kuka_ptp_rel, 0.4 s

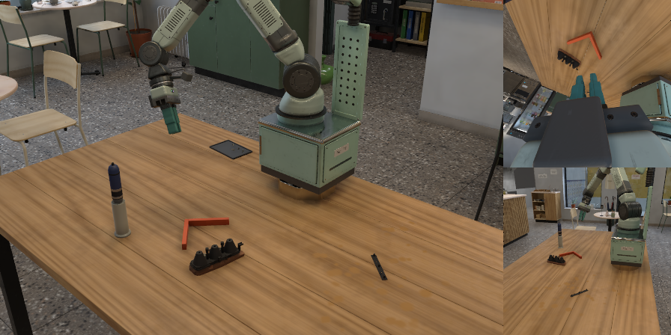R joints 52 29 17 111 25 54 5, 381 -197 274, 14 48 -87, -82 -44 -38, 13. Camera 1294 985 883, -65 -62 -45, -69 73 -1

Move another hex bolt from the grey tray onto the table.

PTP_REL {A1 11.81, A2 -4.21, A3 0.90, A4 3.90, A5 -5.69, A6 -0.10, A7 -22.50}
